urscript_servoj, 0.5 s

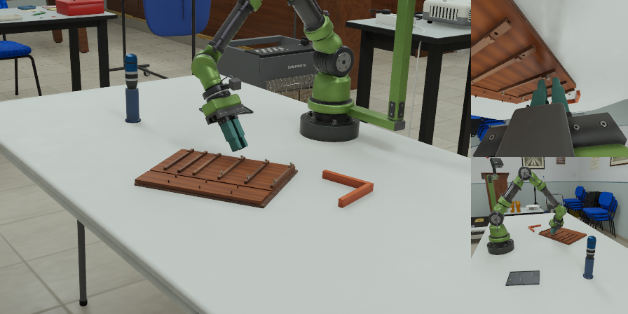R joints 2 33 -4 109 23 68 25, 381 80 56, -11 54 -83, -98 -21 0, 12. Camera 1341 1396 598, -55 -76 -33, -81 58 2
servoj([0.0359, 0.5715, -0.0702, 1.8950, 0.3932, 1.1847, 0.4352])
rq_move(222)

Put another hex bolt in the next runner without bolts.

servoj([0.0258, 0.4627, -0.1809, 1.9709, 0.4238, 1.0841, 0.6293])
